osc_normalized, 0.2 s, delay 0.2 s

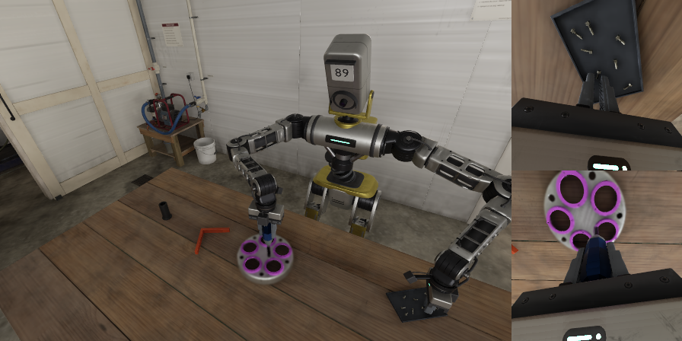R 494 -109 186, 0 0 -100, -25 97 0, 33. L 379 409 21, 0 0 -100, -99 -13 0, 10. Base. Camera 1021 246 854, -68 -50 -54, -55 83 -7

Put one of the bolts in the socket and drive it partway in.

[0.003, -0.001, -0.010, 0.000, 0.000, 0.000, 0.58, -0.004, -0.001, -0.011, 0.000, 0.000, 0.000, 0.82, 0.000, 0.000, 0.000]
